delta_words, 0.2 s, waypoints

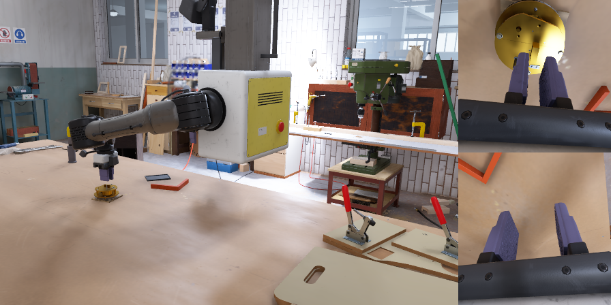R -133 346 1784, 5 100 -7, 82 0 57, 46. L -497 468 1586, 0 100 0, 38 0 93, 17. Base. Camera 557, 0 22 98, 100 -1 0

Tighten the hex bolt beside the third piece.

R right 0 L up 5 tipaway 0 B500500500
